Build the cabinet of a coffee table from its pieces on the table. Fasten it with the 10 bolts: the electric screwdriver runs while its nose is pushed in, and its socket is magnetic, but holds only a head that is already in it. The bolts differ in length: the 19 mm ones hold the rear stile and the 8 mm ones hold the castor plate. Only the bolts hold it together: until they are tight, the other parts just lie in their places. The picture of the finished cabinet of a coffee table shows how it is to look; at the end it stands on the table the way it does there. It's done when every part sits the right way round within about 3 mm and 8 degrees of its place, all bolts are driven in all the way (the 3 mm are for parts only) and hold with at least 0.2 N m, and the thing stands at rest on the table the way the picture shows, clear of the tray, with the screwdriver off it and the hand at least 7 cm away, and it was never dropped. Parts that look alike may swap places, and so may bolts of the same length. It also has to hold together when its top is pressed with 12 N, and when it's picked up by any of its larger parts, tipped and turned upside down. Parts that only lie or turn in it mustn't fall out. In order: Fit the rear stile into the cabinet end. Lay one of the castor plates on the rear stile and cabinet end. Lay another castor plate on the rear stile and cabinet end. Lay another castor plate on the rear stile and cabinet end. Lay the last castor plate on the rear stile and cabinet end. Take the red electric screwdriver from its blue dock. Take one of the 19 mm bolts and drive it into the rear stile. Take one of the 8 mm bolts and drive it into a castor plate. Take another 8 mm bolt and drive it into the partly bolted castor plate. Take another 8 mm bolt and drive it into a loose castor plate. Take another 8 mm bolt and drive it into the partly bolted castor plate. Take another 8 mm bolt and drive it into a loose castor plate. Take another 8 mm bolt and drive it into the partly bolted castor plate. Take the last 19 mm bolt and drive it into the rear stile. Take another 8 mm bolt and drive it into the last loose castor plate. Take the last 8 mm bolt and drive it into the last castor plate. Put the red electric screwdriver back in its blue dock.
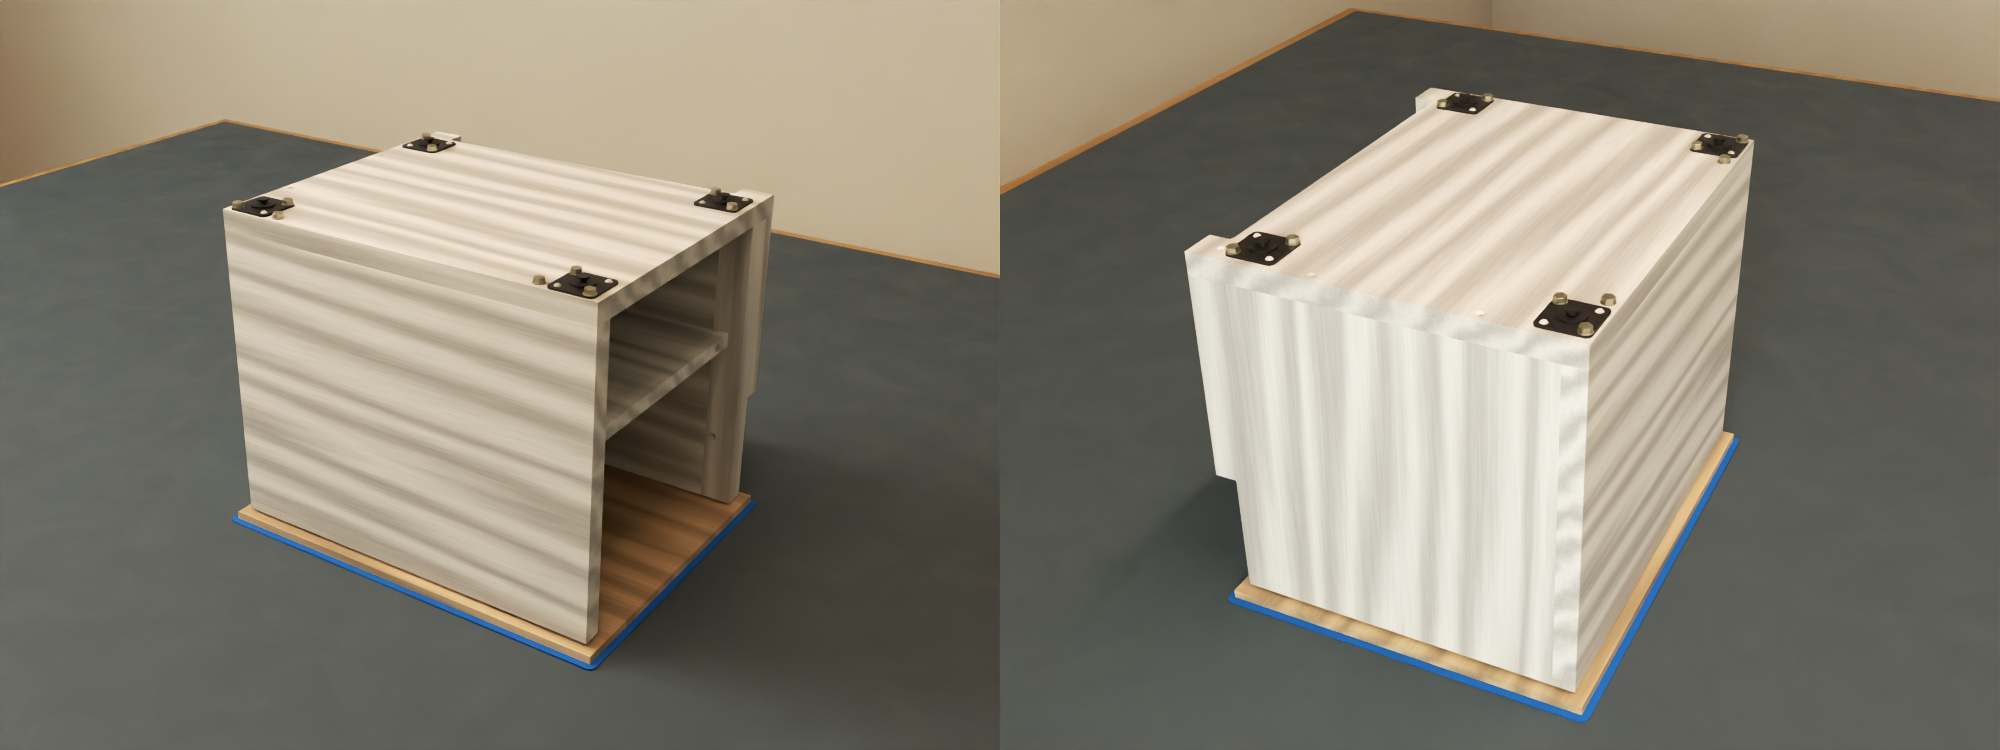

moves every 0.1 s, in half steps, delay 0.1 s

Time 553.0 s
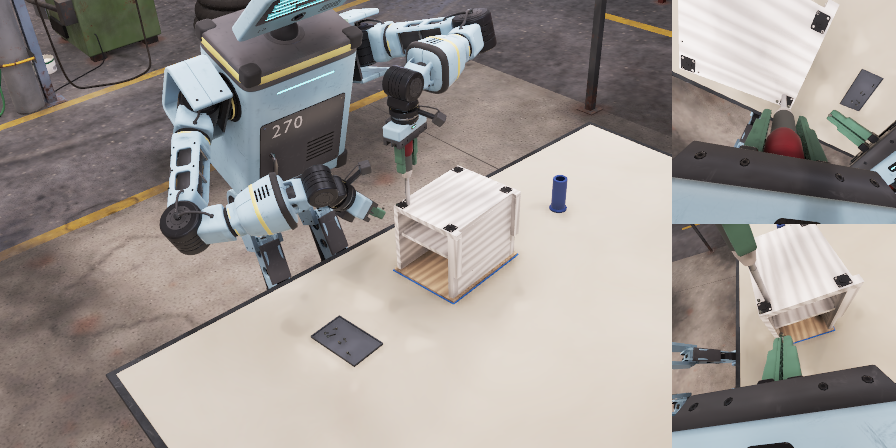C536 R503762623558569543560499420002e396742593 L520744642500600501438501422035e568687702

L498508499
hold
L501508498
hold
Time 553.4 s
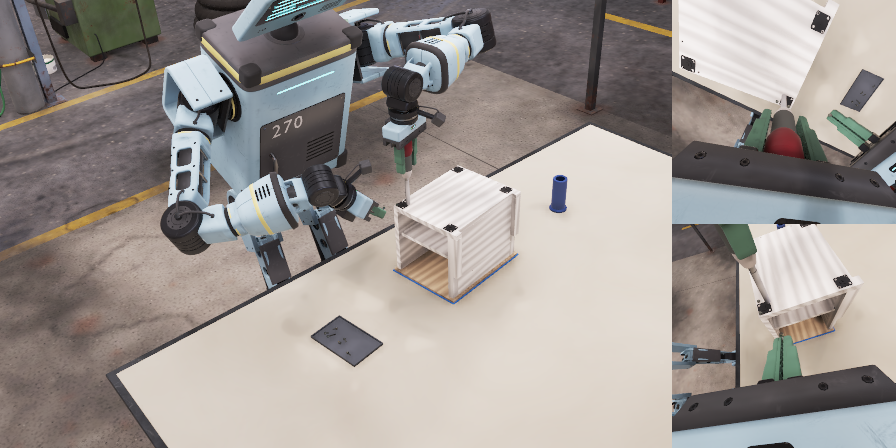C536 R503762623558569543560499420002e396742593 L520744642500600502438501422035e567687702

hold
hold
hold
hold
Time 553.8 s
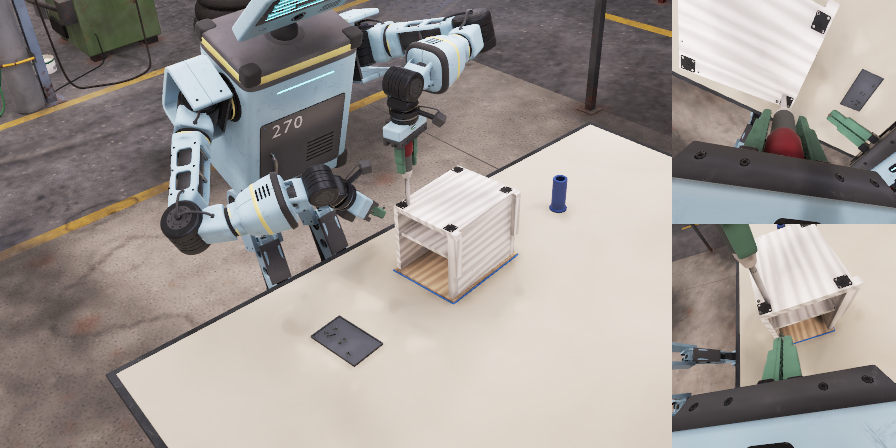C536 R503762623558569543560499420002e396742593 L520744642500600502438501422035e568687702

L501508498
hold
hold
L500510500
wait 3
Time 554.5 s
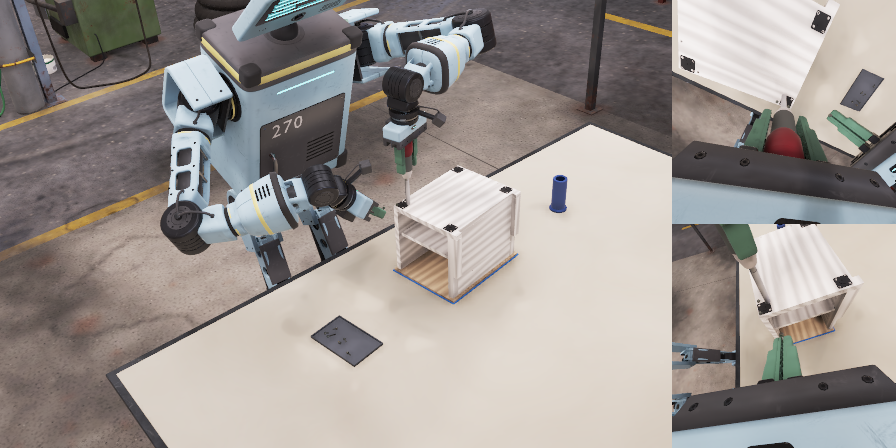C536 R503762623558569543560499420002e396742593 L520744642500600502438501422035e568688702

hold
hold
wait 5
L501506498
L501498498
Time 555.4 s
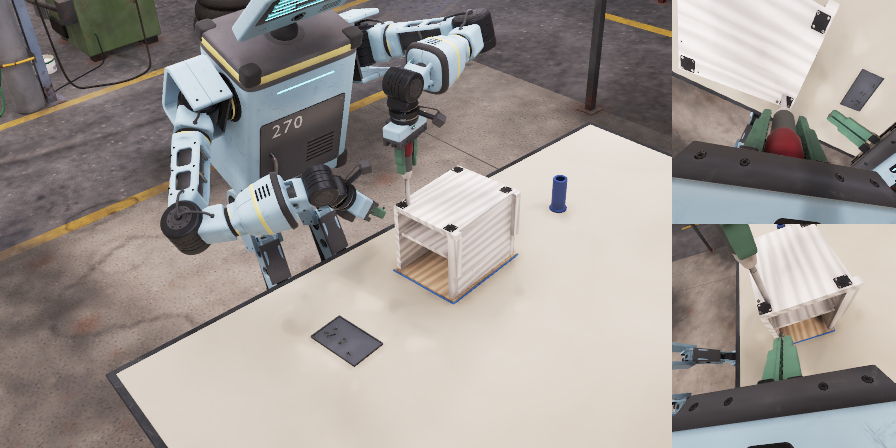C536 R503763623558569543560499420002e396742593 L520744642500600502438501422035e568688702

L500490500
L500480500
L498466499499500502500
L495452496494498508500
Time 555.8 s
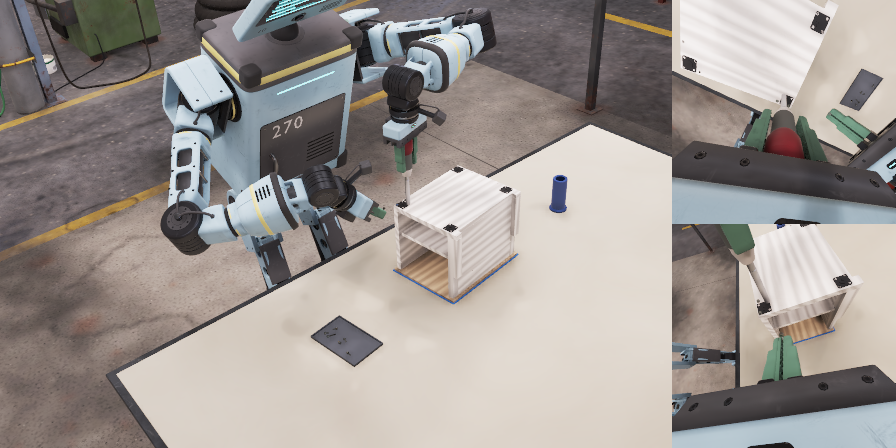C536 R503763623558569543560499420002e396742593 L520742642500600502438501422035e567687702

L494450491487496518500
L490460480477492535500
R500502500 L487474473470490548500
L486484475472492546500
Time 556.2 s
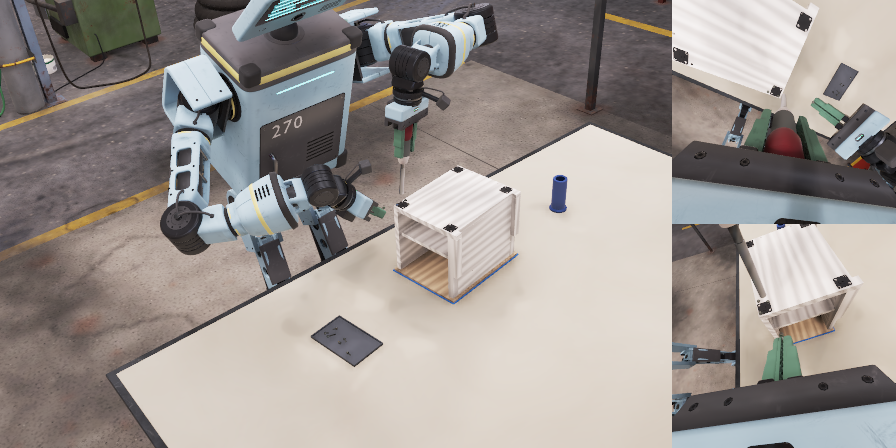C536 R503762623559569543560499420002e396742593 L518732639485598491442484420035e570687708

L488492479478494534500
L488506486487496518500
L489514492
L494510495
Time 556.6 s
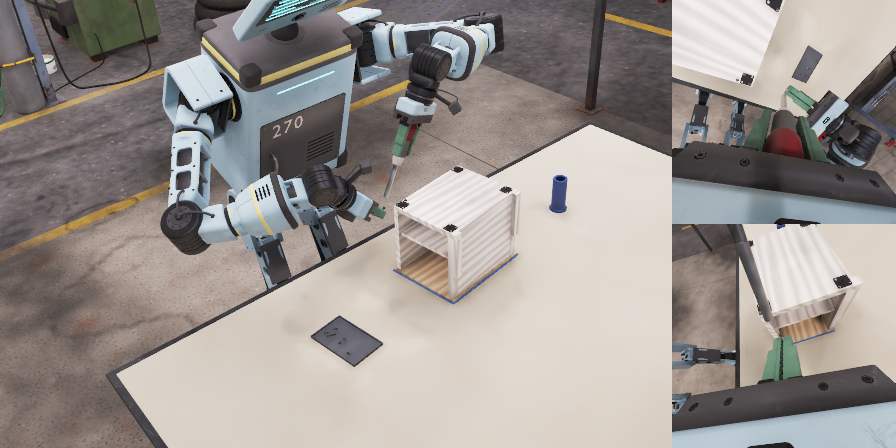C536 R503763623558569543560499420002e396742593 L515731634462589473454457423035e575696714

hold
hold
hold
hold
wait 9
